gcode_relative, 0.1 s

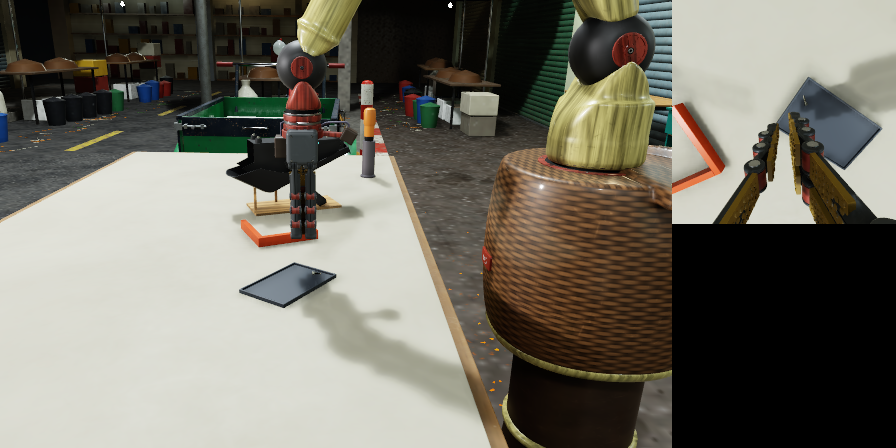R 542 31 84, 0 -2 -100, -6 100 -2, 12. Base. Camera 461 969 400, 2 -95 -31, -100 -3 1

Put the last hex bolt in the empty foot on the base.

G91 G1 X-0.1 Y11.2 Z-6.8 A-0.1 B0.4 C4.5 S12.2
